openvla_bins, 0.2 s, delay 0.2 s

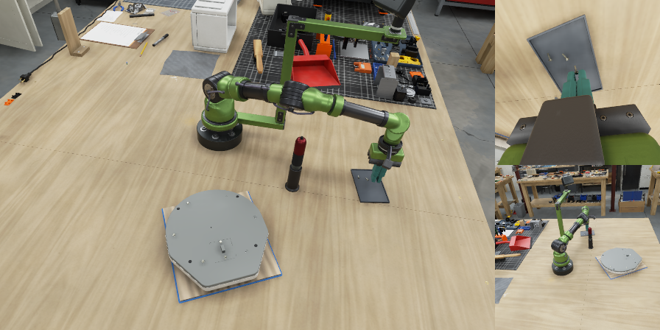R 423 40 1195, -5 73 68, 99 13 -7, 6. Camera 896, 5 -71 -70

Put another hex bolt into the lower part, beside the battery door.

109 143 99 110 133 139 0
